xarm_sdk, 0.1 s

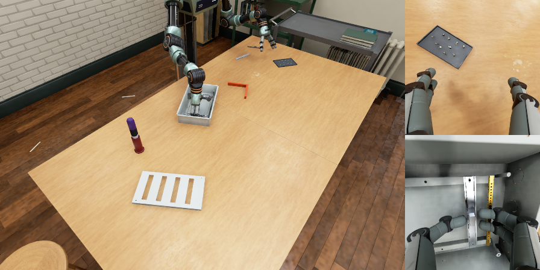R 534 -589 11, 8 -13 -99, 50 -85 15, 20, tips 0 -19 129, 12 18 131, -12 17 131. L 507 222 94, 56 -23 -80, -17 -97 17, 126, tips 0 75 145, 12 -74 147, -12 -74 147. Base. Camera 1202 -1305 877, -45 52 -72, 76 65 -1
right.set_servo_cartesian([533.8, -588.7, 11.5, 171.3, 0.1, 30.7])
right.set_gripper_position(132)
right.move_thumb(0.0, -19.1, 129.0)
right.move_index(11.5, 17.5, 130.8)
right.move_middle(-11.5, 17.5, 130.8)
left.set_servo_cartesian([507.5, 222.5, 93.7, 168.1, -35.4, -2.8])
left.set_gripper_position(850)
left.move_thumb(0.0, 75.1, 145.4)
left.move_index(11.5, -74.1, 146.5)
left.move_middle(-11.5, -74.1, 146.5)
base.move(0.0, 0.0, 0.0)

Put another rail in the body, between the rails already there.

right.set_servo_cartesian([533.8, -589.0, 15.5, 171.3, 0.1, 30.7])
right.move_thumb(0.0, -18.4, 129.0)
right.move_index(11.5, 17.2, 130.7)
right.move_middle(-11.5, 17.2, 130.8)
left.set_servo_cartesian([507.4, 222.6, 93.7, 168.1, -35.3, -2.8])
base.move(-0.1, 0.2, 0.0)
